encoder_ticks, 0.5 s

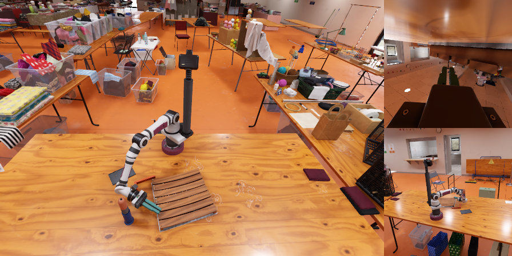R joints -11 81 63 50 105 2, 416 329 68, -26 96 -11, -96 -26 0, 6. Camera 667 728 979, -61 -50 -62, -66 75 5
1920,2973,2766,2613,3244,2073,6

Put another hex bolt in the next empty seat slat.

1922,2976,2760,2611,3246,2075,0
